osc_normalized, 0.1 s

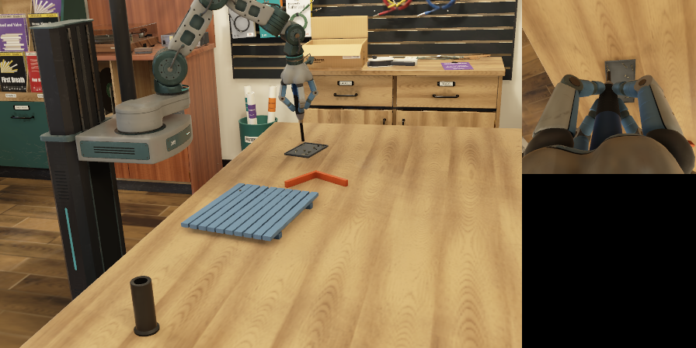R 466 400 914, 2 18 -98, 43 -89 -16, 25, tips 0 -22 155, 21 0 155, 0 22 156, -22 0 155. Base. Camera 994 -1666 1400, -30 90 -32, 95 30 -5

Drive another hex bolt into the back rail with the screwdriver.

[-0.011, -0.095, -0.022, 0.160, -0.028, 0.042, 0.88, 0.000, 0.000, 0.000, 0.000, 0.000, 0.000, 0.000, 0.000, 0.000, 0.000, 0.000, 0.000, 0.000, 0.000, 0.000]
